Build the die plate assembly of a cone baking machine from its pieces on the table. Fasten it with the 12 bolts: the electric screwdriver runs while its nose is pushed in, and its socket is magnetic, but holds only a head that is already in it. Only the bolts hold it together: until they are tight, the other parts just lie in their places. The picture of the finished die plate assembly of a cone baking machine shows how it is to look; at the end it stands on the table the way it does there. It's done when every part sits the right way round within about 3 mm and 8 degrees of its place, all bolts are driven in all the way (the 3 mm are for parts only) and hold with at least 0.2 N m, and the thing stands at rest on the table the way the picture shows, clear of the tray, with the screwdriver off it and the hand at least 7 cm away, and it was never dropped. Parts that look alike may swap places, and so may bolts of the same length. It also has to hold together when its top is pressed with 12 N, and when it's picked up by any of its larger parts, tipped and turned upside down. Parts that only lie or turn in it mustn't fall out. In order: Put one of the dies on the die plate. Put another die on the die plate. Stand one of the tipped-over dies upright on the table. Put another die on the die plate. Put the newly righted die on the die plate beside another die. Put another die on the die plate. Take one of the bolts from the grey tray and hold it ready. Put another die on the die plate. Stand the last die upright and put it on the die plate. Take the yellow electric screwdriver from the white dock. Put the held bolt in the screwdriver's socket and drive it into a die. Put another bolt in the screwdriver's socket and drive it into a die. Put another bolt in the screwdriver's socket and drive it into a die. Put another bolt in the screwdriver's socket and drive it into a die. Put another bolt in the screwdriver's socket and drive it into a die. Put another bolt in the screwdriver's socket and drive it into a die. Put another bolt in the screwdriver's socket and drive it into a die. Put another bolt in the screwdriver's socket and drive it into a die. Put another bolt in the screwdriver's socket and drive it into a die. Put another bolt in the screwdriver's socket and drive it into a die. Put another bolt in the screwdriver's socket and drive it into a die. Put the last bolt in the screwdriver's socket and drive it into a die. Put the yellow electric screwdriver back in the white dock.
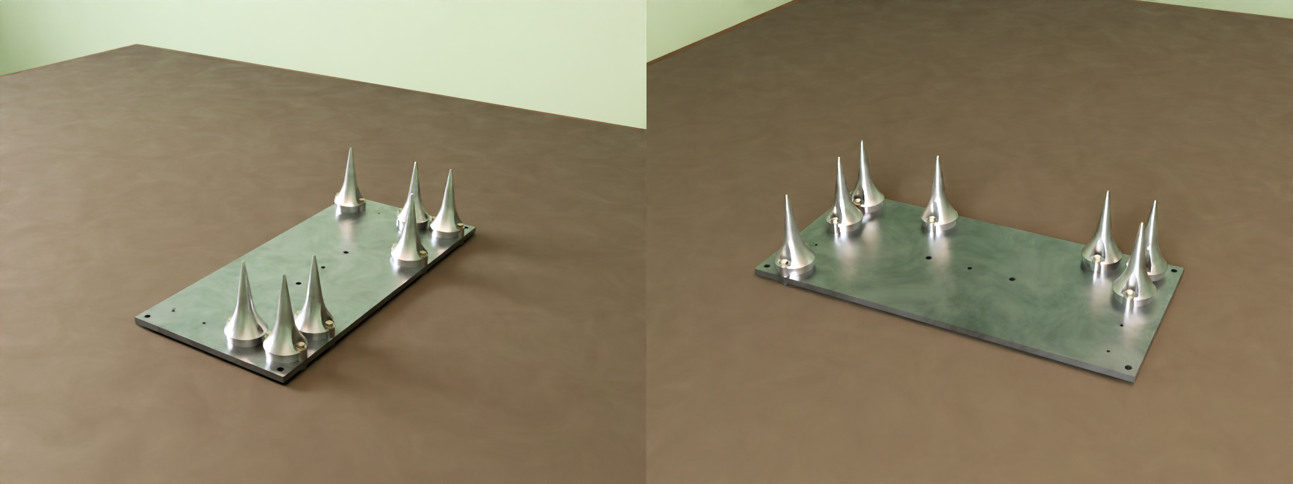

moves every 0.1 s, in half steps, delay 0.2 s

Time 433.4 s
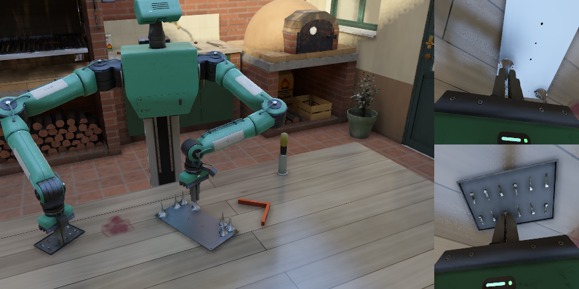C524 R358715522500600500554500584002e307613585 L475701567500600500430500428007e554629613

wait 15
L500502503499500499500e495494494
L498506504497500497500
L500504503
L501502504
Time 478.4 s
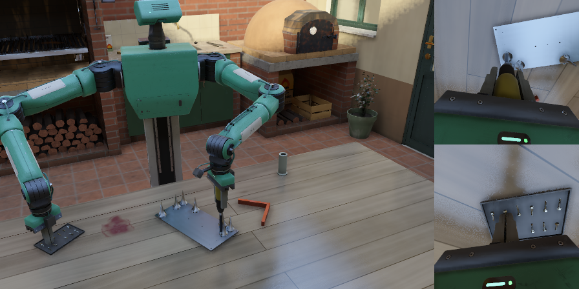C524 R347715523500600500551500586001e301614590 L500680527499600500454500589034e551610605

L503506503
L503510503
L503512503
L503512503
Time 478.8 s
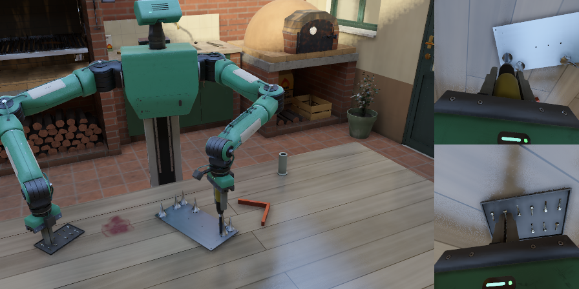C524 R347715523500600500551500586002e301614590 L500682527499600500454500589034e550611605

hold
L501508504
hold
hold
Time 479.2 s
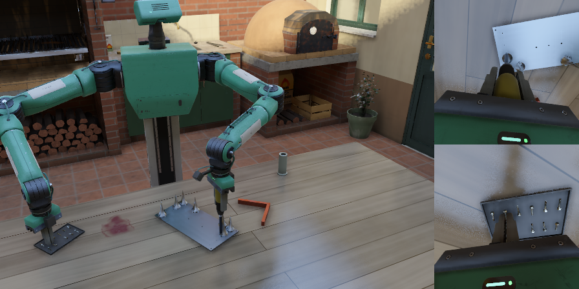C524 R347715523500600500551500586002e301614590 L500683527499600500454500589034e550612605

hold
hold
hold
hold
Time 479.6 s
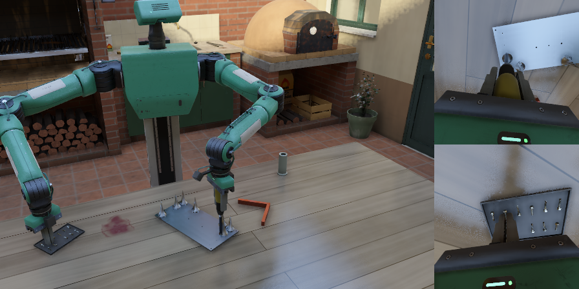C524 R347715523500600500551500586002e301614590 L500683527499600500454500589034e550612605

hold
hold
R506484503
R513464505
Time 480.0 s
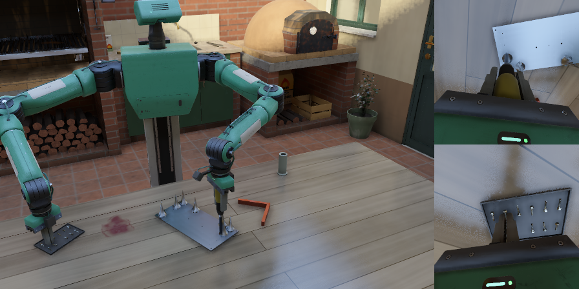C524 R347715523500600500551500586002e301614590 L500683527499600500454500589034e550612605

R527458505503512497500
R541468509506530492500 L503506503
R551478510510548488500 L503508503
R553484511512560483500
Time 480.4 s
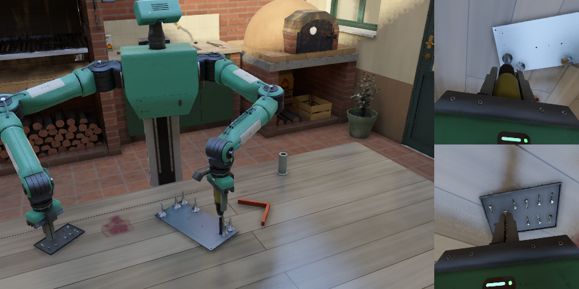C524 R351709524502600501557498582002e301612590 L500683527499600500454500589034e550612605

R558488512512564483500 L501508501
R560486512512566483500
R565484511513566482500e509502492
R568484511513566482500
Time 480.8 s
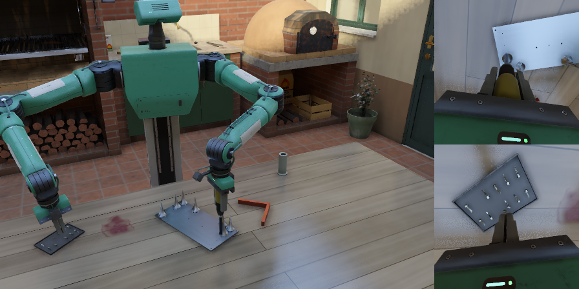C524 R361706525514599506583485554002e302613589 L500683527499600500454499589034e550612605

R566484510512566483500 L503508503
R566482510513566482500
R566482510516564482500
R568486511523562484500
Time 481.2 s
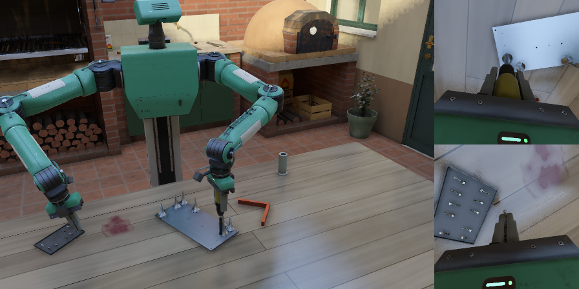C524 R376703527529596505595471505002e302614589 L500683527499600500454499589034e550612605

R568484511529560484500 L501508504
R569482513533558483500e521506481
R569482513536556483500
R568482511538556482500 L503508503
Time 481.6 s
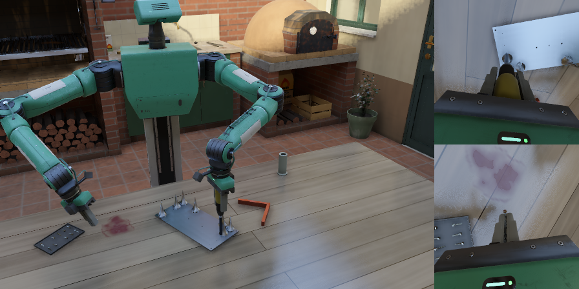C524 R390700529543590503582463456002e304616588 L500683527499600500454499589034e550612605

R566484512538556482500
R568486511538556482500 L500508503
R569486510536554483500
R569484510536554483500
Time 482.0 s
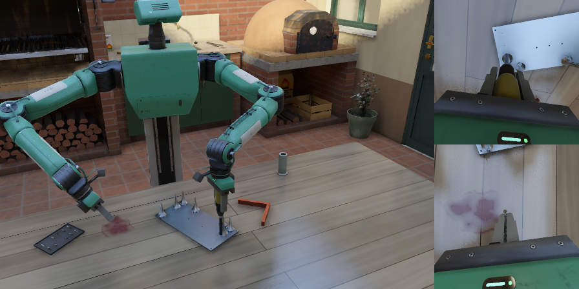C524 R405697531557582506549472417002e308617585 L500684527499600500454499589034e550612605

R558484509533548486500
R544488509525538488500 L503508503
R525492507514522492500
R510496505506508497500
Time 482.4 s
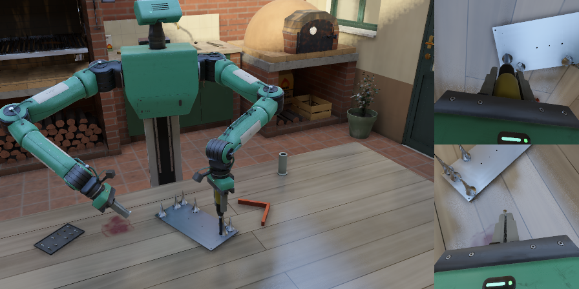C524 R419694533568573502509494401002e311619582 L500684527499600500454499589034e550612605

hold
R501498501
hold
hold
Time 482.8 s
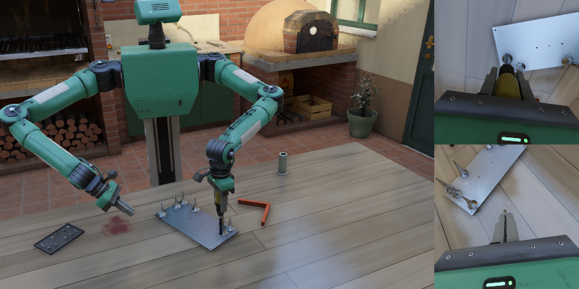C524 R422693533571571499499500400002e311619582 L500684527499600500454499589034e550612605

hold
L501508504
L503510503
hold
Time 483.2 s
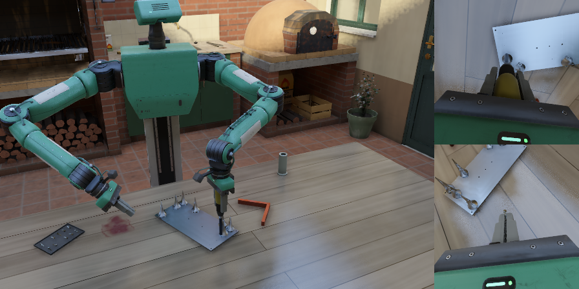C524 R422693533571571499499500400002e311619582 L500684527499600500453499588034e550612605

hold
hold
hold
hold
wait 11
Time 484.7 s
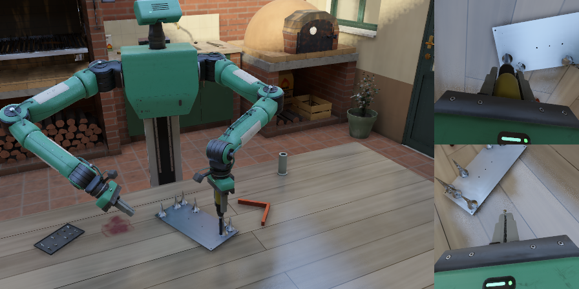C524 R422693533571571500499500400002e311619582 L500684527499600500454499589034e550612605

L503492503
L503470503
L498446504
L490420507e502458496
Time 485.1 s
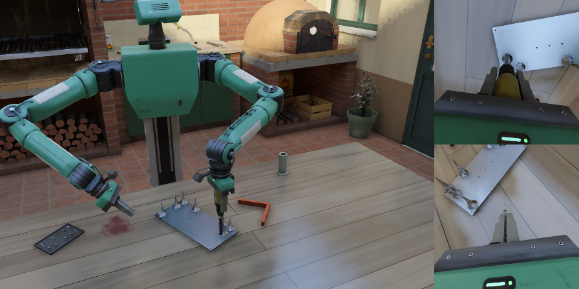C524 R422693533571571500499500400002e311619582 L500683527499600500454499589034e550612605

Re506496495 L465424516501496510500
L437440523502488523500
L417462525503482533500
L407478526504482537500
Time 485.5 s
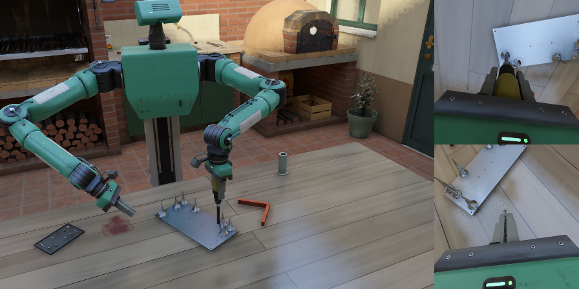C524 R422693533571571499499500400002e311619582 L497670528496600500453498588034e551605605

L401486529504482537500
L398488531504482537500e493534501
L398488531507482537500
L400486530508482539500
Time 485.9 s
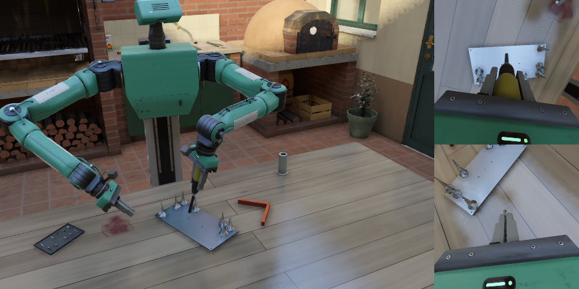C524 R422693533571571500499500400002e311619582 L477664533471596501444483581034e552610606

L407488526509484536500
R501498501 L417488522509486533500e487538498
L436498519505490523500
L457512512
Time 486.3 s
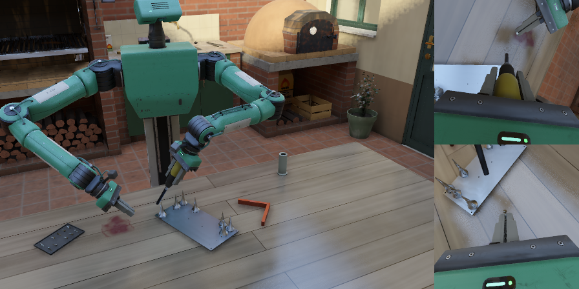C524 R422693533571571500499500400002e311619582 L453662540444583501441460570034e549620606

L477512508
hold
hold
hold
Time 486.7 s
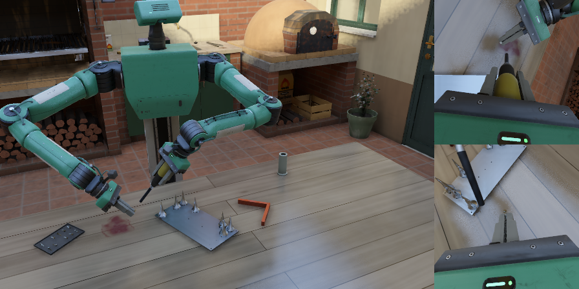C524 R422693533571571500499500400002e311619582 L445664542439579500442455568034e547623605

hold
hold
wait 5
L501498501501500501500
hold
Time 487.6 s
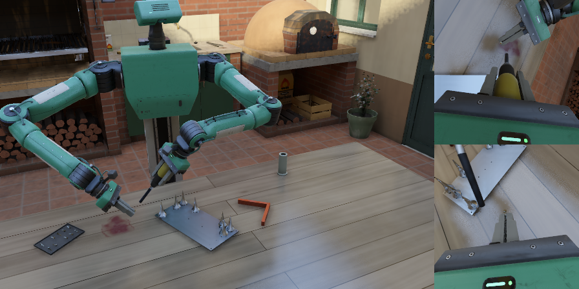C524 R422693533571571500499500400002e311619582 L445664542439579500442455568034e547623605

hold
L501496504
hold
L503496503
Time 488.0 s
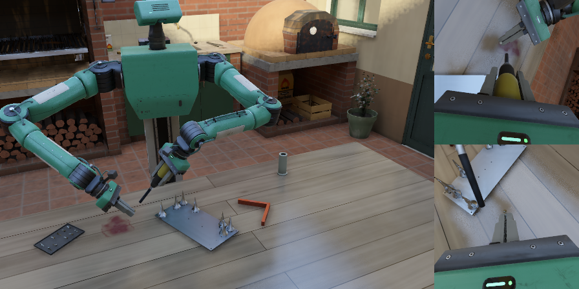C524 R422693533571571500499500400002e311619582 L445664542439579501442454568034e547623605

hold
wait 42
L500498494503494500500
L498502477510486502500
L497504467514480501500
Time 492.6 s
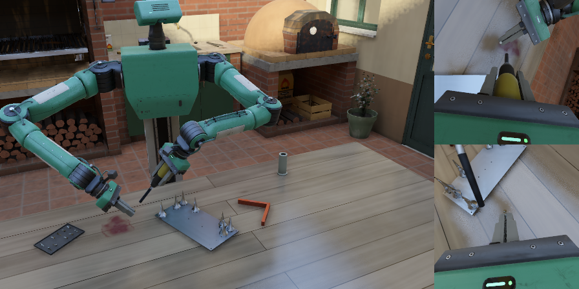C524 R422693533571571500499500400002e311619582 L445664542439579501442454568034e547623605

L496502466516478499500
L497502473513482499500
L495502486507490502500
L496502496
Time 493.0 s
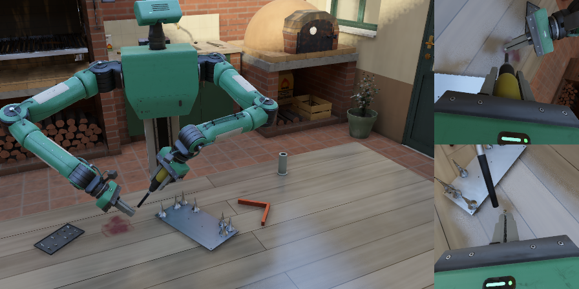C524 R422693533571571500499500400002e311619582 L444665535439579501434448554034e542623603

hold
hold
hold
hold
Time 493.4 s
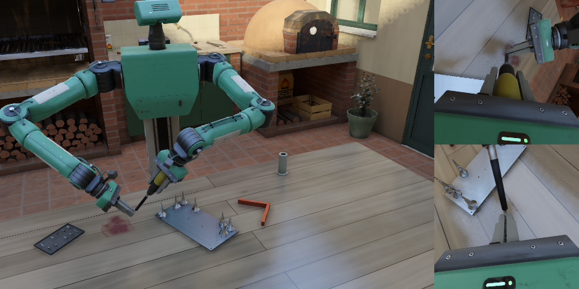C524 R422693533571571500499500400002e311619582 L443666533438579500432446550034e540624602

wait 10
L500498503
L497500503
hold
L500498503
L500498503
L500500503501496499500
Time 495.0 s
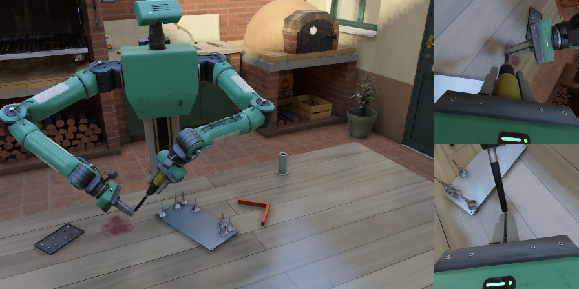C524 R422693533571571500499500400002e311619582 L442667533438579500432446550034e540624601

L500500503507490499500
L503498503503496500500
L503498503490512501500e496498498
L503496503487516501500
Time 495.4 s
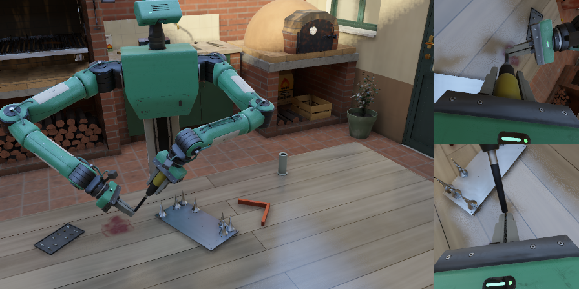C524 R422693533571571500499500400002e311619582 L442667533439579501430445546034e539624601

L503496503497502500500
L503496503504492499500
R500496503
hold
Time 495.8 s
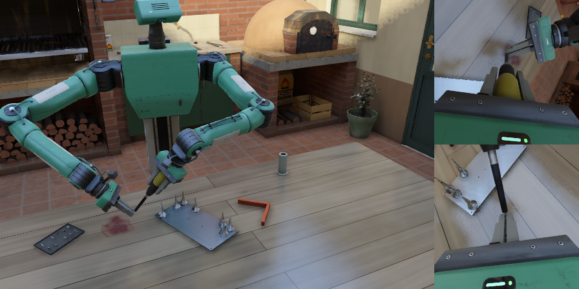C524 R422693533571571500499500400002e312619582 L442667533438579500433447552034e540623602

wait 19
R500498503500500500514
R500498503500500500512
hold
hold
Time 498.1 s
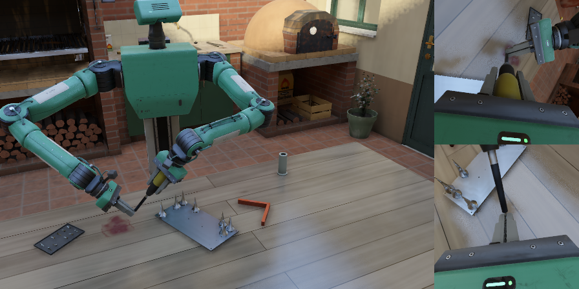C524 R422693533571570500499500400002e311619582 L442667533438579500432446550034e540623602

hold
hold
R503498503
hold
hold
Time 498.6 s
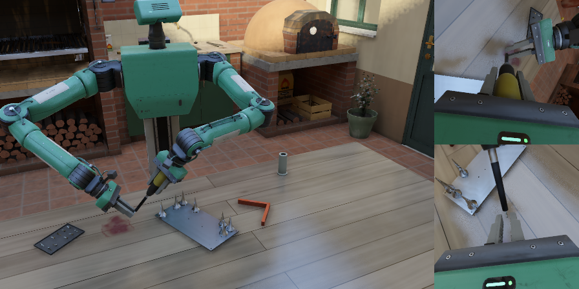C524 R422693533571570500499501400014e311619582 L442667533439579500432447550034e540623601

hold
R500496503
R497492503 L503492503
R493490501 L511486503
R491488502 L528476501
